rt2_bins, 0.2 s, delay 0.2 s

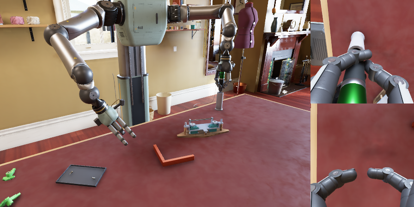R 475 -366 819, 0 50 -87, 100 0 0, 15, tips 0 -18 129, 23 100 132, 0 15 130, -23 103 129. L 470 317 923, 2 -5 -100, 100 0 2, 22, tips 0 9 145, 23 6 140, 0 -31 149, -23 2 143. Base. Camera 1251 -668 1256, -79 50 -35, 54 84 -2

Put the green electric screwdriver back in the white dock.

0 128 128 128 128 128 128 224 128 128 128 128 128 128 128 128 128 128 128 128 127 128 125 128 128 128 240 128 128 128 128 128 128 128 128 128 128 128 128 128 128 128
